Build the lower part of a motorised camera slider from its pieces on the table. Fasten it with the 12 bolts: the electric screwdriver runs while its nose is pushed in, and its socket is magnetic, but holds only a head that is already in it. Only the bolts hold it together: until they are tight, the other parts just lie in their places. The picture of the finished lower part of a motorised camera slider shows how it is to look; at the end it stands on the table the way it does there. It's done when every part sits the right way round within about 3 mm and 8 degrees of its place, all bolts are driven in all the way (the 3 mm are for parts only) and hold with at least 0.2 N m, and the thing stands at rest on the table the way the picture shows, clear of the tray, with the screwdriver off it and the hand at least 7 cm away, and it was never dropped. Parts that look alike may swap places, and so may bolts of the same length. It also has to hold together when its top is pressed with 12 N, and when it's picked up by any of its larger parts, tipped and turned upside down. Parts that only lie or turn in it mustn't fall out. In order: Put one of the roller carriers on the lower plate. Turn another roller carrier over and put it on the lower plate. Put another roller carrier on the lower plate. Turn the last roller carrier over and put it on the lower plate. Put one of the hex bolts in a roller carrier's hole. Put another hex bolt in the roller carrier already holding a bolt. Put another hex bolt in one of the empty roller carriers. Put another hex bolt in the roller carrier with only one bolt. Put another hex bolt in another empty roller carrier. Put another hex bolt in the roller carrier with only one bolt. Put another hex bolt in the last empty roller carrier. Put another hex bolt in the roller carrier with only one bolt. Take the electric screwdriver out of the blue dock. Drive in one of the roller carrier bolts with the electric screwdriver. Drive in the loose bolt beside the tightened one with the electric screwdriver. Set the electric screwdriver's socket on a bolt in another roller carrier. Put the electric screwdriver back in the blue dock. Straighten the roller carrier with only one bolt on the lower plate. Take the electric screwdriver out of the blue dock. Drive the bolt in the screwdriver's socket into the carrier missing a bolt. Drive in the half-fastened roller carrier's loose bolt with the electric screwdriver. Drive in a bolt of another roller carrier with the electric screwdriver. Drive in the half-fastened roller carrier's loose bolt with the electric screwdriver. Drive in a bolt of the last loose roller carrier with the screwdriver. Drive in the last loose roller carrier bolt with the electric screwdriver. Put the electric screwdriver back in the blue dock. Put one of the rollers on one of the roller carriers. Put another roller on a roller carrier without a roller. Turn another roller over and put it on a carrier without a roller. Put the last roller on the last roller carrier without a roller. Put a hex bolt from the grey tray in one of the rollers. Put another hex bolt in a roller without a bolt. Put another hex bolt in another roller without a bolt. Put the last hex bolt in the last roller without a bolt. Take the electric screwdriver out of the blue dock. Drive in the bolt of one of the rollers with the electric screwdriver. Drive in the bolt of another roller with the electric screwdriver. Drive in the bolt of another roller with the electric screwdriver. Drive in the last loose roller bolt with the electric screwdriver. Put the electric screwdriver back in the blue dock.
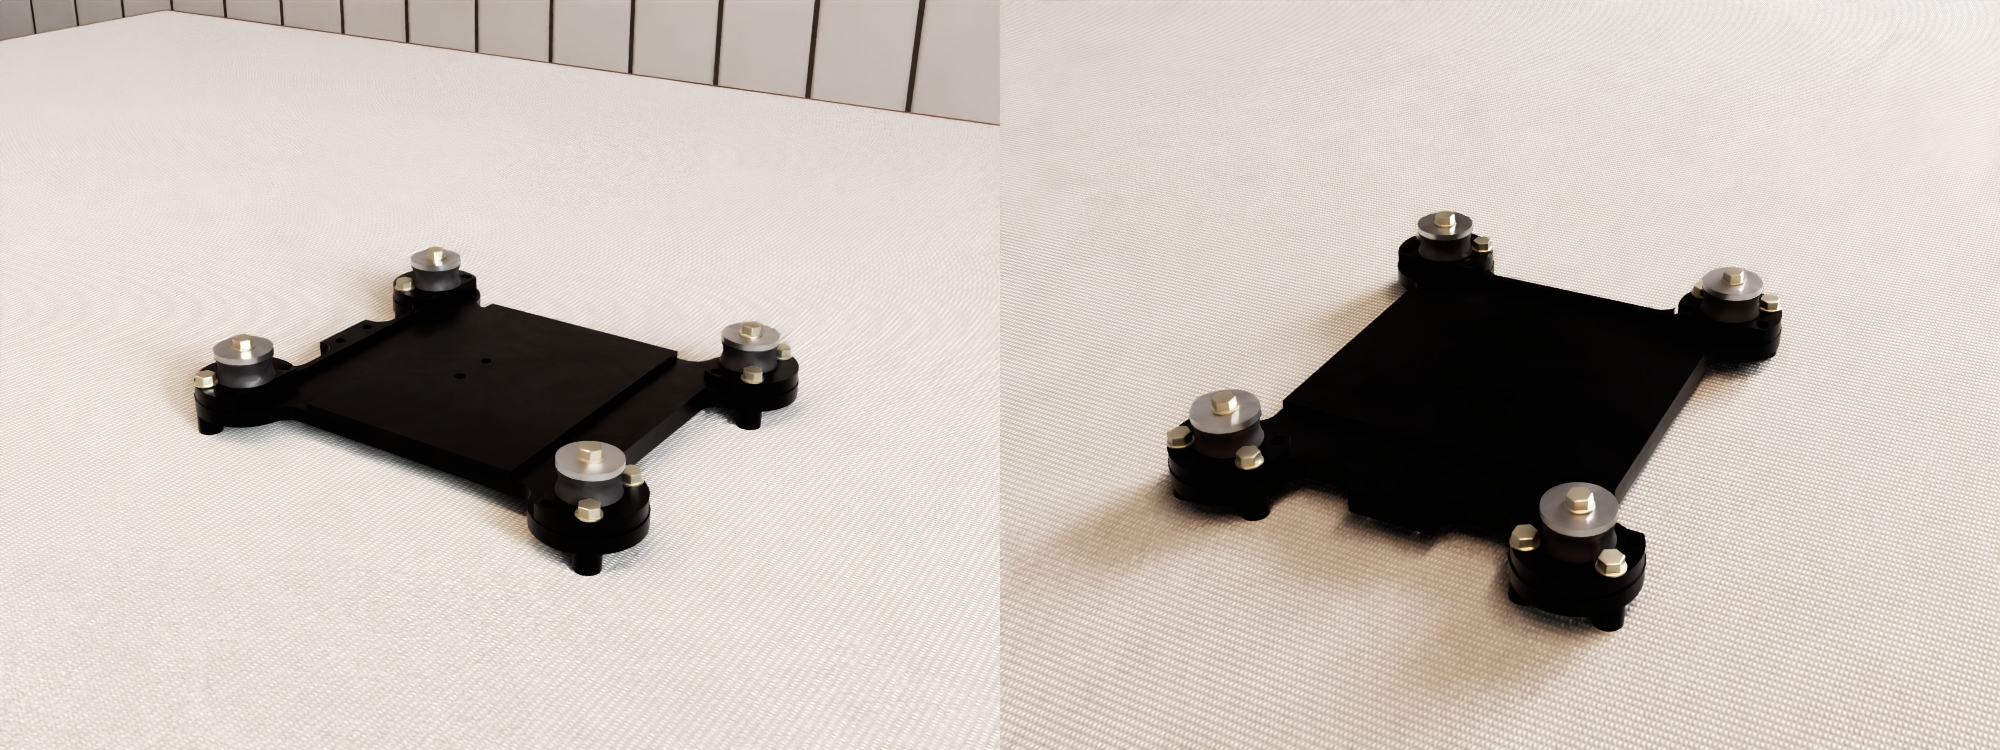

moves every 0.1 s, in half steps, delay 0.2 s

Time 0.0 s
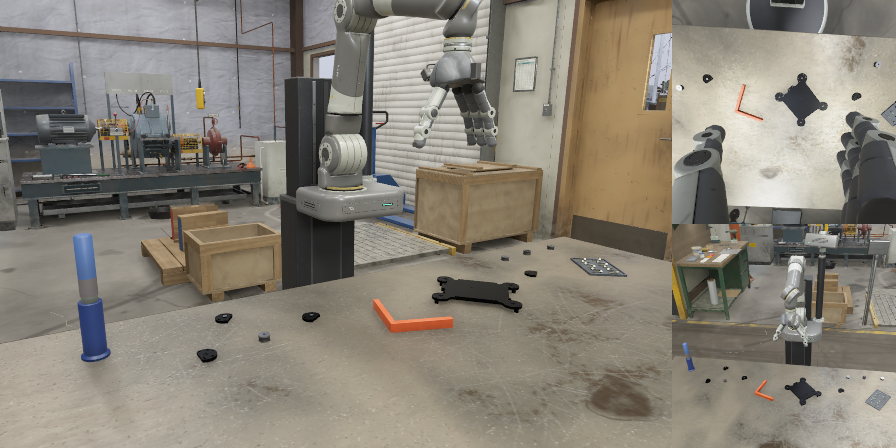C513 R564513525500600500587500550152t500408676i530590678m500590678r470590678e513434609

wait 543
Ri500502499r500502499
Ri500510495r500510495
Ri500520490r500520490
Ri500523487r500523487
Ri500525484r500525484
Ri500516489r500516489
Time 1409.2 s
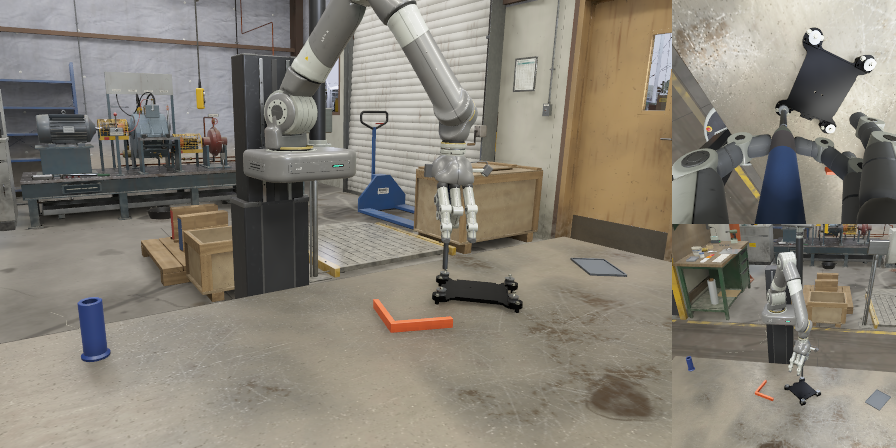C513 R569568548499600500507500400023t500474657i530594676m500520660r470594676e517422578

hold
hold
hold
hold
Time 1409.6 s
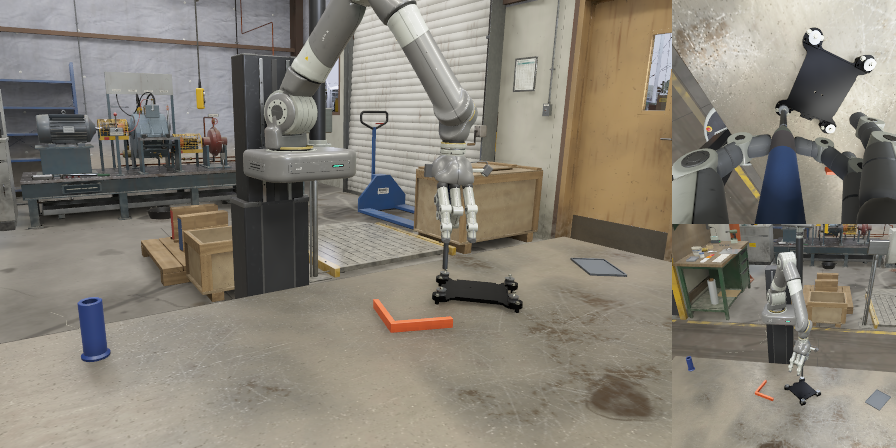C513 R569568548499600500507500400023t500474657i530594676m500520660r470594676e517422578

hold
hold
hold
hold
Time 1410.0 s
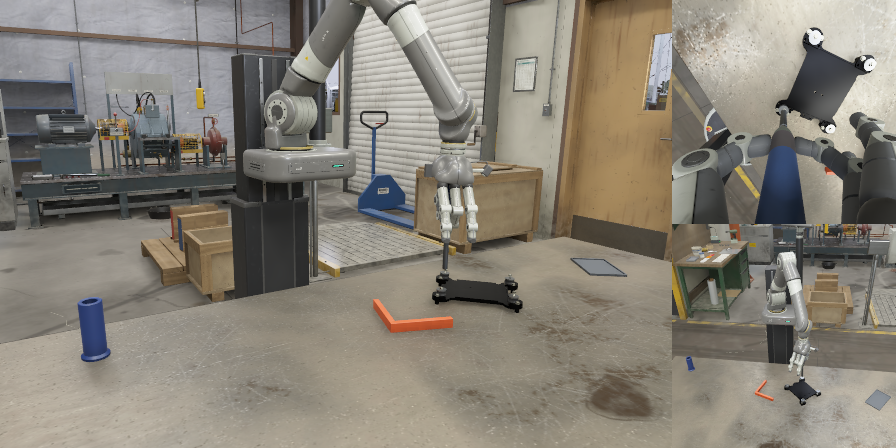C513 R569568548499600500507500400023t500474657i530594676m500520660r470594676e517422578

hold
hold
hold
hold
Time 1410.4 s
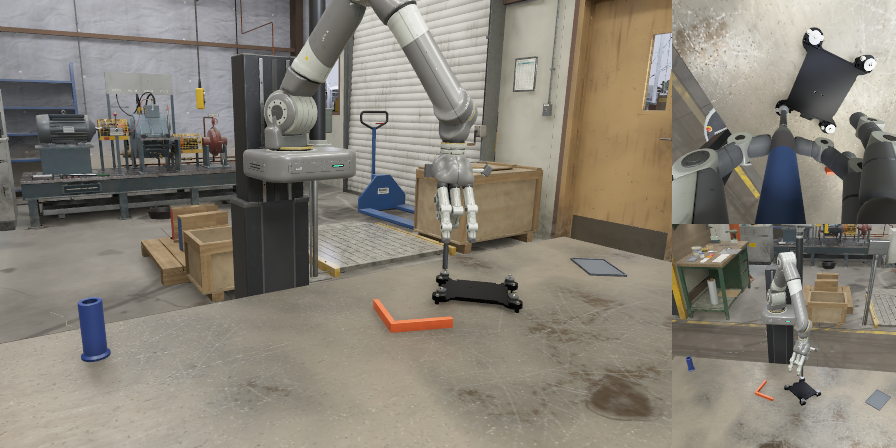C513 R569568548499600500507500400023t500474657i530594676m500520660r470594676e517422578

hold
hold
hold
hold
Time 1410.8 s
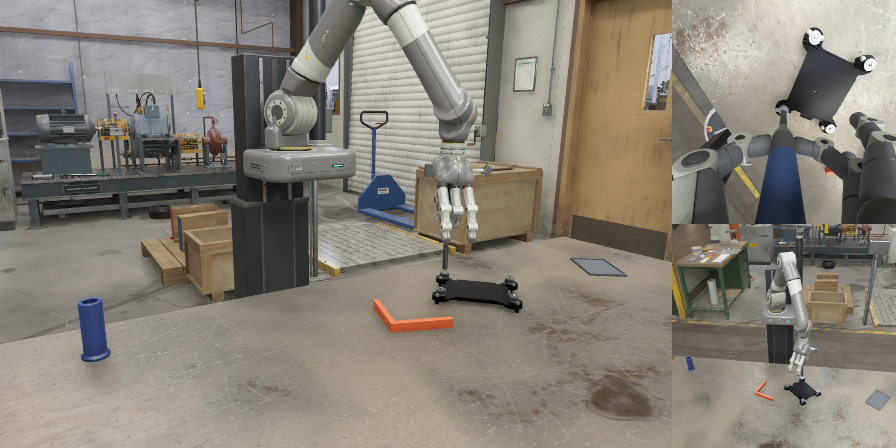C513 R569568548499600500507500400023t500474657i530594676m500520660r470594676e517422578

hold
hold
hold
hold
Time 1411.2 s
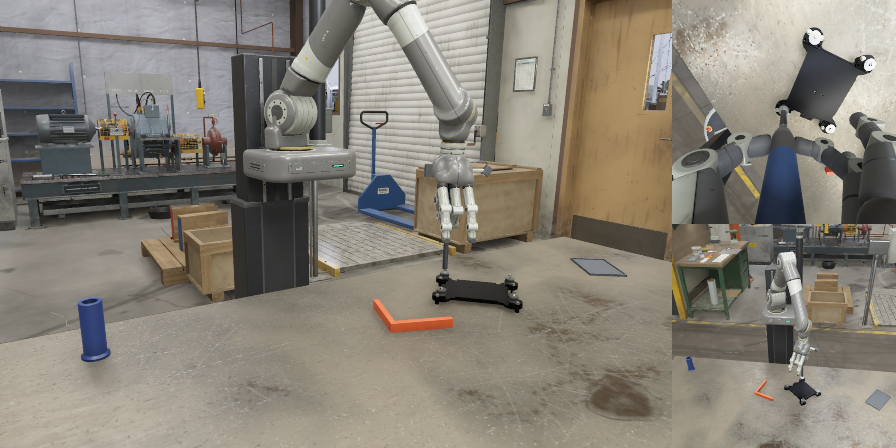C513 R569568548499600500507500400023t500474657i530594676m500520660r470594676e517422578

hold
hold
hold
hold
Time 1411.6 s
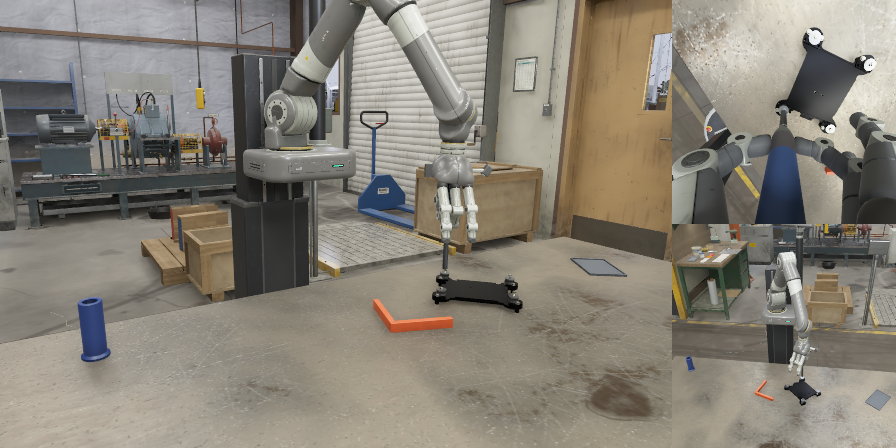C513 R569568548499600500507500400023t500474657i530594676m500520660r470594676e517422578

hold
hold
hold
hold
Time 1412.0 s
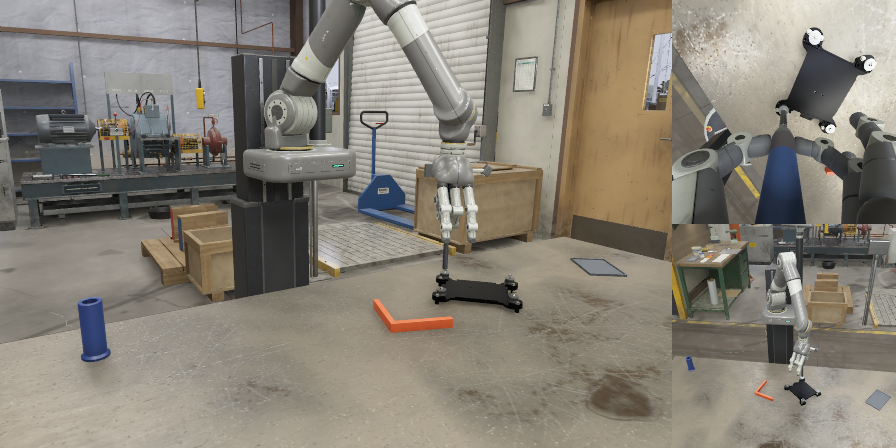C513 R569568548499600500507500400023t500474657i530594676m500520660r470594676e517422578

hold
hold
hold
hold
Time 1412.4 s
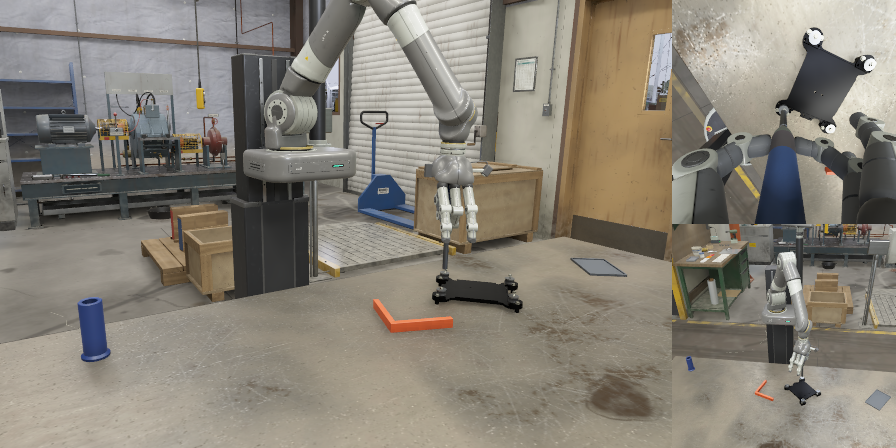C513 R569568548499600500507500400023t500474657i530594676m500520660r470594676e517422578

hold
hold
hold
hold
